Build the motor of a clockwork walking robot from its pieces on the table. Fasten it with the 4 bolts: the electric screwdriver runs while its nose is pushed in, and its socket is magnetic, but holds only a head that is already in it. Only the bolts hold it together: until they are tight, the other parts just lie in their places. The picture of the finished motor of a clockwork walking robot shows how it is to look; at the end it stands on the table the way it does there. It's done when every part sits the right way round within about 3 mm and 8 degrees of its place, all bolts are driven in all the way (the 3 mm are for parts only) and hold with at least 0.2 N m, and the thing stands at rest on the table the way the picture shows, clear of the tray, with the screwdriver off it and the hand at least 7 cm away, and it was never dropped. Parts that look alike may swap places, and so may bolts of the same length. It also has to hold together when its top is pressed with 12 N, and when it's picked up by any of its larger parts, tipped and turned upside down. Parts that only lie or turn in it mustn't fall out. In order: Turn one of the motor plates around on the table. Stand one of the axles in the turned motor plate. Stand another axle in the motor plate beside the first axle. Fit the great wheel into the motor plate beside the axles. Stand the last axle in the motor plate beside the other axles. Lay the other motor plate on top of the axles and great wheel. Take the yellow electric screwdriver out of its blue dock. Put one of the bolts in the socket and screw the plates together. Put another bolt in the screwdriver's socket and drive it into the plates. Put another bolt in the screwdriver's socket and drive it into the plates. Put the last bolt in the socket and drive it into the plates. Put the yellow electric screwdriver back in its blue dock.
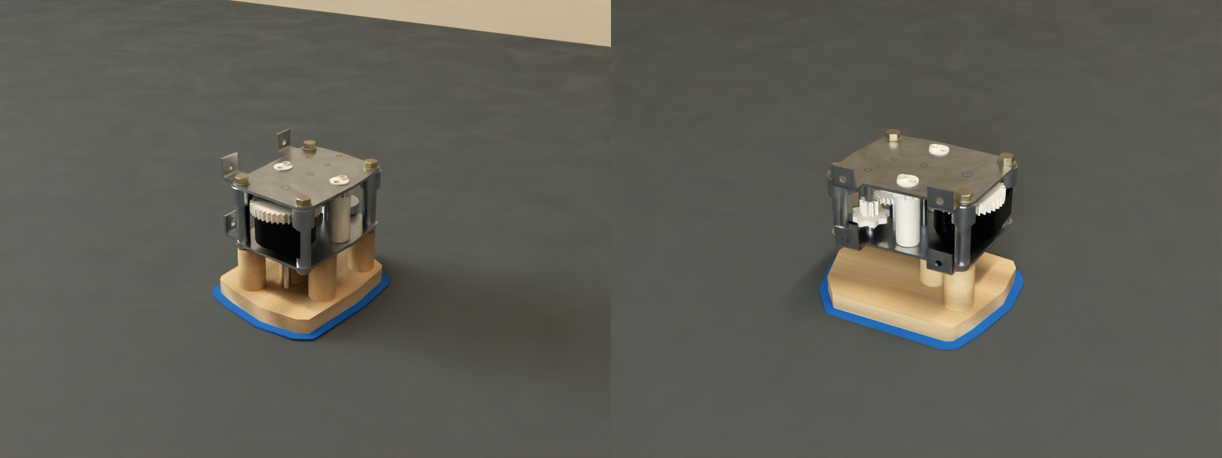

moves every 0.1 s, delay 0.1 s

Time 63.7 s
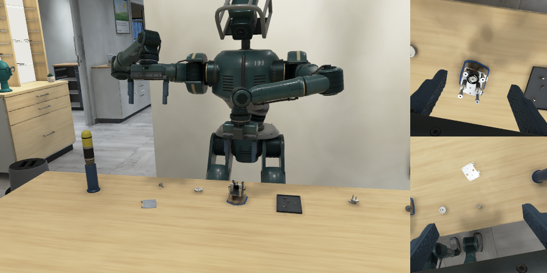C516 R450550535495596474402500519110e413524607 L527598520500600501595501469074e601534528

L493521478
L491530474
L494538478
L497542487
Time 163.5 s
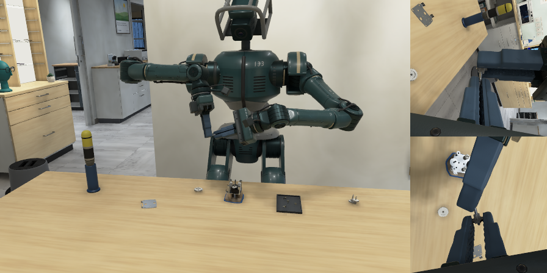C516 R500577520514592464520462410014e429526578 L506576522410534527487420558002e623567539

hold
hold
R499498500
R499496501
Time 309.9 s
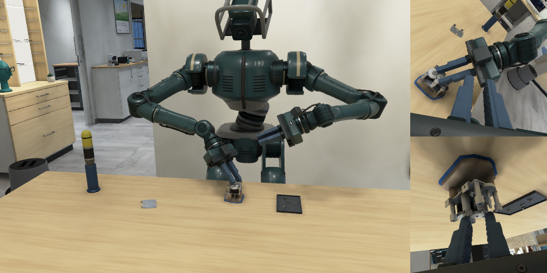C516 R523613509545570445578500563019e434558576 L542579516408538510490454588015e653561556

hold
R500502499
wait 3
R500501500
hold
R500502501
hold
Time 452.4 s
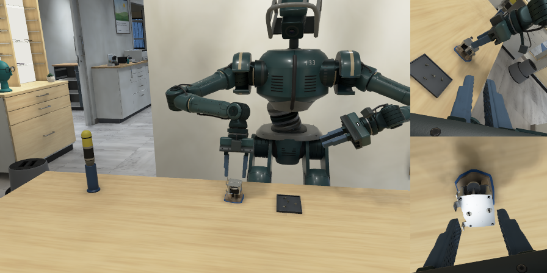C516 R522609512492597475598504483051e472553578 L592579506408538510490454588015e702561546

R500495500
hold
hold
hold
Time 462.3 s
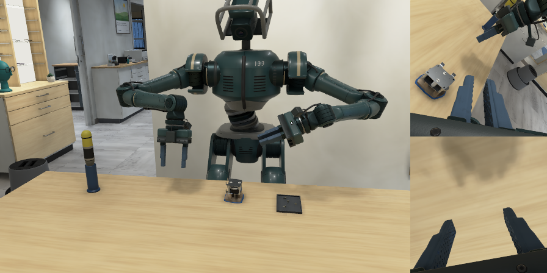C516 R467603523492597477596501472064e421550590 L543579516408538510490454588015e653561556

R457478506502524493500
R455477507503525494500
R456477506503525495500
R456477506503525495500
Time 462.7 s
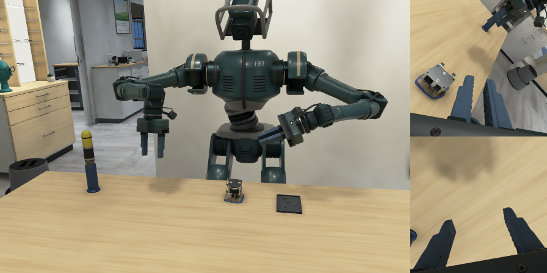C516 R448593526494598483580494440064e415546600 L543579516408538510490454588015e653561556

R455478506503525495500
R455478506503525495500
R456478506503526496500
R456477506503526497500
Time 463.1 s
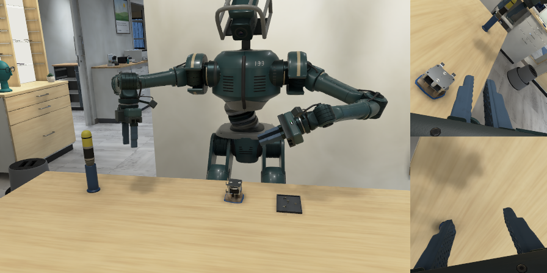C516 R427582529497599489547492412064e412541608 L543579516408538510490454588015e653561556

R455477507503525497500
R456477507504525497500
R456477507504525498500
R457478506504525498500
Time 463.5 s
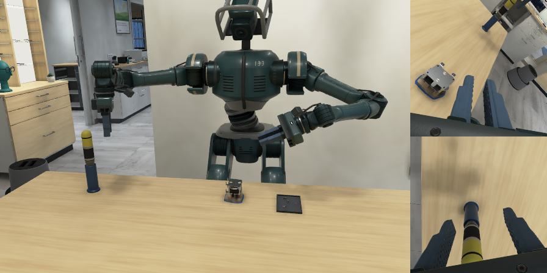C516 R408572533499600496511496401064e412538608 L543579516408538510490454588015e653561556

R459479506503524499500
R467483505503519499500
R477489503502512500500
R488495501501506501500
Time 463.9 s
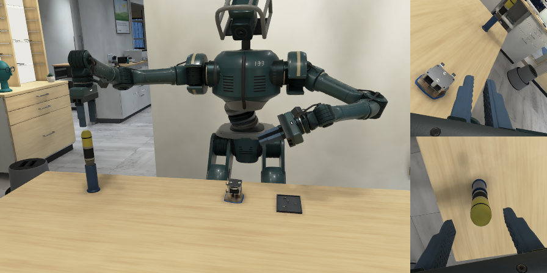C516 R395566535501600500484500401064e413535605 L543579516408538510490454588015e653561556

R495498501
hold
R500500500500500500500
hold
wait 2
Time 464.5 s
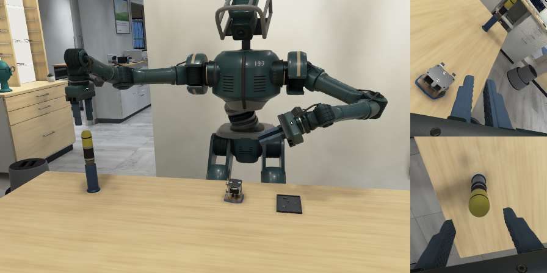C516 R393565536500600500480500402064e413534604 L543579516408538510490454588015e653561556

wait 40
R500501500500500500492
R500504499
R501508499
R501513499
R500519499
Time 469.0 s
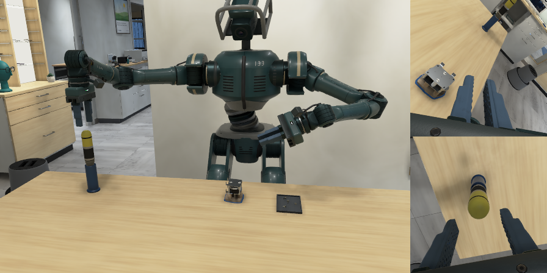C516 R393566535500600500480500402056e413535604 L543579516408538510490454588015e653561556

R500526500
R501531500
R501533500
R501529500
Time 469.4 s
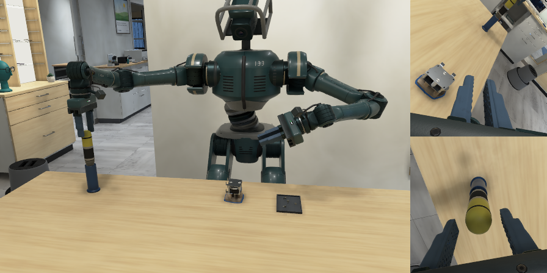C516 R393579535500600500480500402056e413539606 L543579516408538510490454588015e653561556

R500520500
R500511500
hold
hold
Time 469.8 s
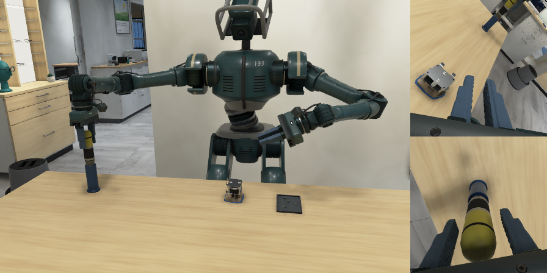C516 R393586535500600500481500402056e413541607 L543579516408538510490454588015e653561556

R500500500500500500460
R500500500500500500460
R500500500500500500460
R500500500500500500460
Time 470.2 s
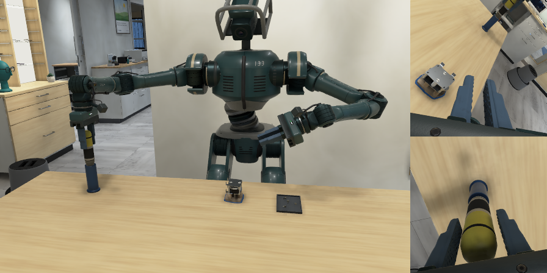C516 R393586535500600500481500402042e413541607 L543579516408538510490454588015e653561556

R500500500500500500465
hold
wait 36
R500498500 L500501500499500500495
R500493500 L501502499496502498500
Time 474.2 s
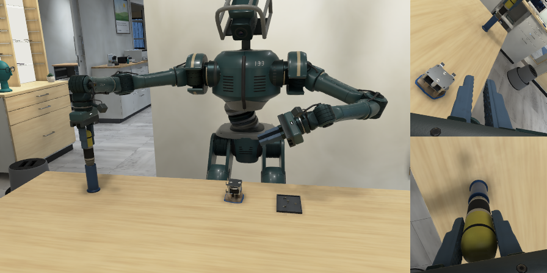C516 R393586535500600500481500402035e413541607 L543579516408538510490454588015e653561556

R500484500 L503504497492504496497
R500471500 L505508495486507494500
R500459500 L507512493481509491500
R500454500e502482493 L507514493478511489500
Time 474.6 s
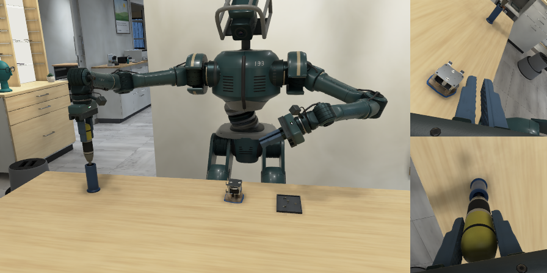C516 R393578535500600500480500402035e413539606 L544582514412546510495469595008e652560555

R502455499500501500500 L507514493477513489500
R509463498500503500500 L508514492478515489500
R520474496500506500500 L508516492479516488500
R534485492499511500500e501493497 L508514492480517488500
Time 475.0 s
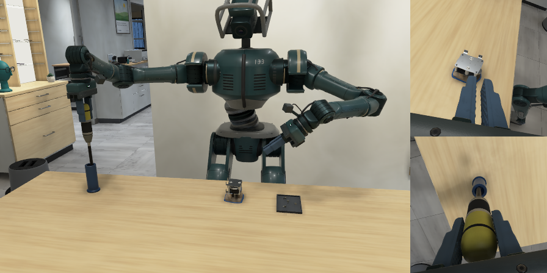C516 R397560534500600500476500403035e414532602 L547589511424564509515505599008e649557551

R545494491500515500500 L508514492480517488500e492499490
R550500491500516500500e502494497 L509514492481518488500
R552503491500516500500 L509514492483519488500e492500490
R552501491500517499500e504492492 L509511491483520488500
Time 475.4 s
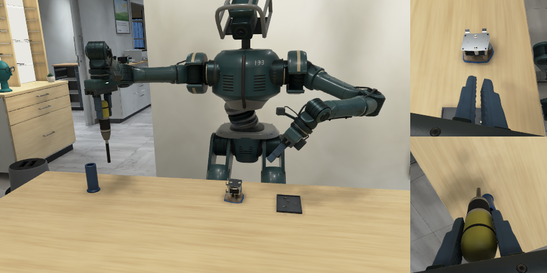C516 R415559531500600500457500410035e414532601 L550593508436577507540525588008e647557549

R553504491500517499500e506491488 L509515492485521488500
R553500489500517500500 L509512492485522488500
R552502490500517500500 L510514493487522487500
R552501490500517500500 L509512492488522487500
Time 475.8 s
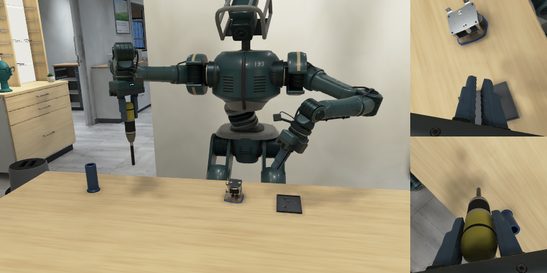C516 R440561526500600500434500425035e418529593 L554600504455589505573533560008e641555543

R551503490500517500500 L509513492489523488500
R552503490500517500500e516496475 L509512492490524488500
R552503490500517499500 L509513492491524487500
R552503490500516499500e520487476 L509512492492524487500
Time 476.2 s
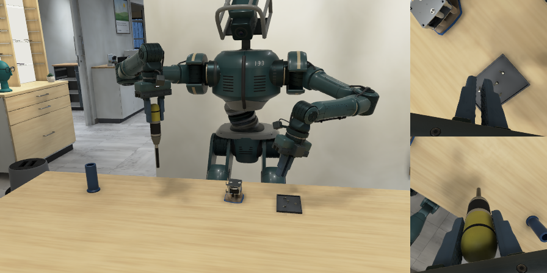C516 R460562522500600500419500441035e423528585 L557605501472596504592526531008e637554541

R551503491500516500500 L510513492494525487500
R551500491499517500500 L509512492495524488500
R551501491500517500500 L508512493496521489500
R551502490500517500500 L506513495498517491500
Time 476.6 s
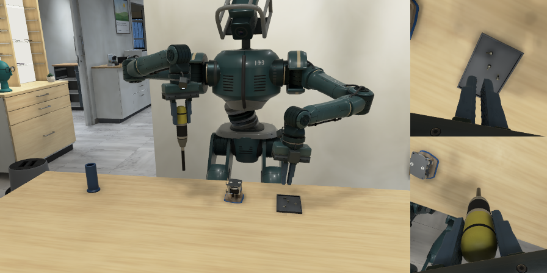C516 R484564517500600499406500466035e435524571 L562611498493600501599507491008e630552537

R552502490500517500500 L504514496499512493500
R552502490500517500500e536494477 L503515498499507496500
R551501490500517500500 L501514500
R551501490499516500500 L501511500
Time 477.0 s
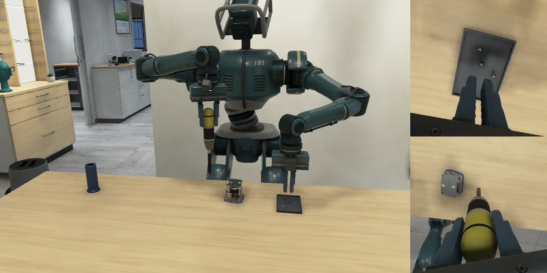C516 R507565512500600500400500490035e451522561 L563617497499600501598501478008e627554536

R551502490499516500500 L500507500
R549502491500516500500
R544501492500515500500
R532501494499511500500
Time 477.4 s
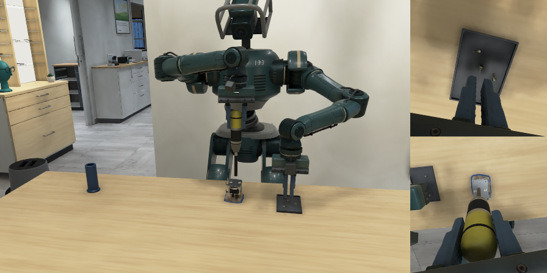C516 R525566508499600500401500511035e465522555 L563619497499600501598501479008e627554536

R520500496499506499500
R508499498500503499500
R502499500 L500500500
hold
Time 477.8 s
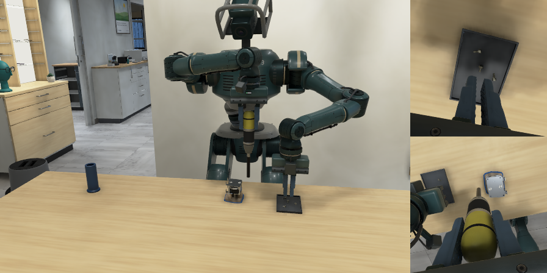C516 R533567506500600499402500520035e474522553 L563619497499600500598501479008e627554536

hold
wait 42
L500502500
L500505500500501500500
L500509501
